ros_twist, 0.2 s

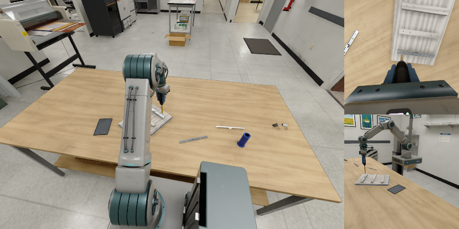R 131 -608 181, 0 0 -100, 94 -34 0, 30. Base. Head -80 47. Camera -63 71 784, 12 -67 -73, -98 -17 0

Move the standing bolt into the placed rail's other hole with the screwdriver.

twist: {linear: {x: 0.000, y: 0.000, z: 0.000}, angular: {x: 0.00, y: 0.00, z: 0.00}}
gripper: {position: 0.020}
cmd_vel: {linear: {x: 0.000, y: 0.000}, angular: {z: 0.00}}
head: {pan: 0.00, tilt: 0.00}
